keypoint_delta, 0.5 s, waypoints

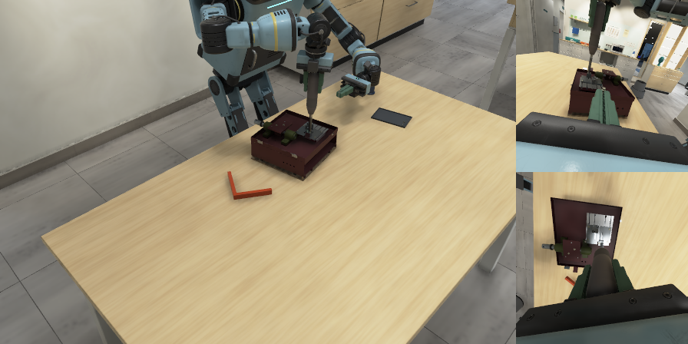R 182 711 1347, 0 100 -1, 96 0 -27, 36. L 318 844 1552, -72 3 -70, -70 -1 72, 2. Base. Camera 1768, 0 62 78, 100 0 0

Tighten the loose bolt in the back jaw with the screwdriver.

R493494504535499491466500511 L500500501502499496496499503 B500500500
